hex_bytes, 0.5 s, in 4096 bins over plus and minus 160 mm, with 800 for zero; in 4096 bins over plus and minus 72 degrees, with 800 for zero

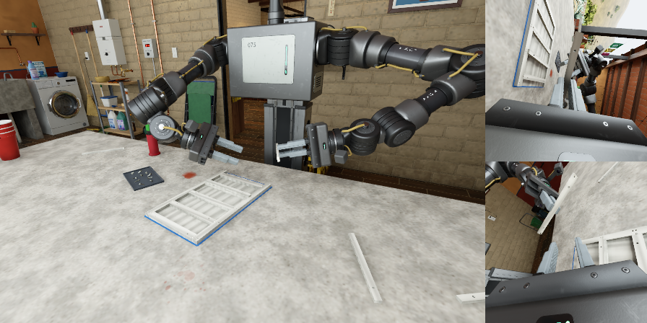R -27 271 675, 92 38 -6, -27 51 -82, 34. L 98 252 648, -98 18 8, -16 -97 16, 11. Base. Camera 388, -1 40 92, 100 3 0

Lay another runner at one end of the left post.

8C27507E798A902CA9B1974B8DC9EF71E815737FFF800800800
